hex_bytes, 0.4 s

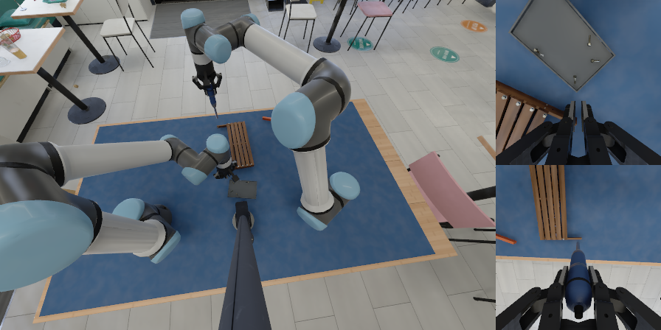R -180 563 666, 0 100 0, -98 0 -18, 30. L -105 778 317, 1 100 -2, -77 -1 -64, 9. Camera 843, 0 90 43, 100 0 0

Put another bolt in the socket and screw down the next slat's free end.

801800800800800800FF98C27C48E68057B2802E3E
